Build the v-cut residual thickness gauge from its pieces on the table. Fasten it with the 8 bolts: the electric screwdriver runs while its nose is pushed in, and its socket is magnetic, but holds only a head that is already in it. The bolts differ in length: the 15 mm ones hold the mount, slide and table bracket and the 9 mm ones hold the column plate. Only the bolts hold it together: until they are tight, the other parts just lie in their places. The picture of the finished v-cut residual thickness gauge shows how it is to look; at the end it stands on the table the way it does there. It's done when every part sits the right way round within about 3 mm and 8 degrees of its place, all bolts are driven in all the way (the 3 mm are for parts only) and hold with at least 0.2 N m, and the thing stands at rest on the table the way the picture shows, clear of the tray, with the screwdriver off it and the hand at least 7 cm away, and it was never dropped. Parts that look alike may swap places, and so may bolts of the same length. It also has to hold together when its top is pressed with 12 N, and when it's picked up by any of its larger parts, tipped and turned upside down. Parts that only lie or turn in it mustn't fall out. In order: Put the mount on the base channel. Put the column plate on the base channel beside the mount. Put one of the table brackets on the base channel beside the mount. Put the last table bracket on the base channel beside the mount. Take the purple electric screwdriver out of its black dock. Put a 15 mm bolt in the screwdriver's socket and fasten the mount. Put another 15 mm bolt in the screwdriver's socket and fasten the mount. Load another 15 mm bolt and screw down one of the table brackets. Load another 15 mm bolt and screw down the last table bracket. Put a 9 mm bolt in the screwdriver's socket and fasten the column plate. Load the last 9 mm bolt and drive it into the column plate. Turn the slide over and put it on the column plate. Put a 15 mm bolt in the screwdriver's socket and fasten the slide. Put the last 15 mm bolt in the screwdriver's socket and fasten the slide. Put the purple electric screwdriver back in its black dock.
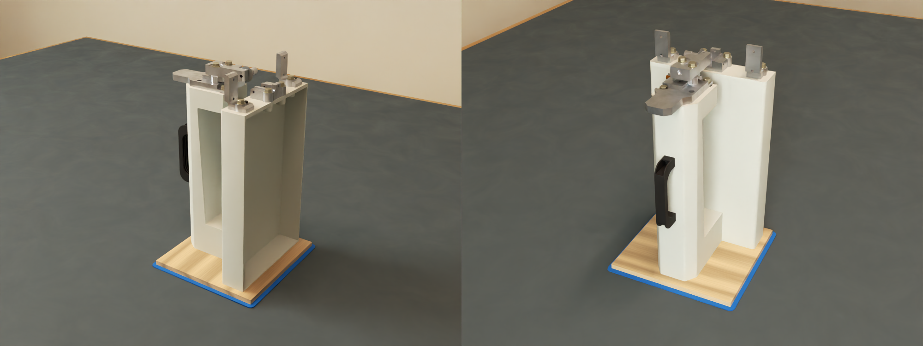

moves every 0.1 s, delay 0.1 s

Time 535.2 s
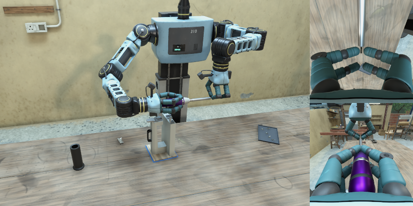C526 R526605466598499520520499402000t520494629i519505631m481510629r481489630e447599527 L566607475500600499478501598006t519511609i519489609m481489609r481510609e617557531

R491492501498500509500
R493488503497501513500
R495484504496501517500
R497482506495501520500
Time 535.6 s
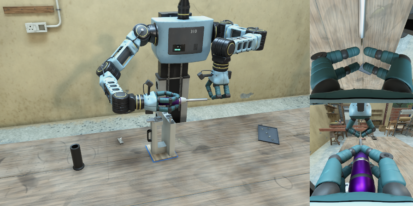C526 R523603465597510520520499402000t520494629i519505631m481510629r481489630e442594527 L566607475500600499478501598006t519511609i519489609m481489609r481511609e617557532

R498481507495500522500
R498482508495500523500
R498482509495500523500
R497483511495500522500
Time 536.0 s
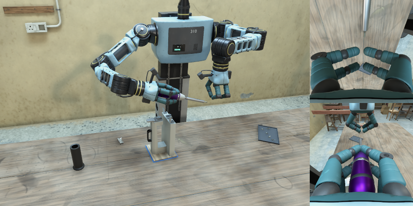C526 R522598467591536518520498402000t520494629i519505631m481510629r481489630e438586526 L566607475500600499478501598006t519511609i519489609m481489609r481511609e617557532

R497483511495500522500
R498484512495500522500
R498484512495500523500e501478490
R498484512495500523500
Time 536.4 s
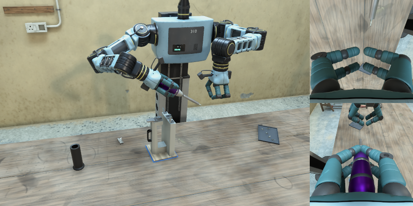C526 R520594470580557516520498402000t520493629i519505631m481510629r481489630e436580525 L566607475500600499478501598006t519511609i519489609m481489609r481511609e617557531

R498484512495500522500
R498486512495500522500
R498487513495500522500
R498487513495500523500
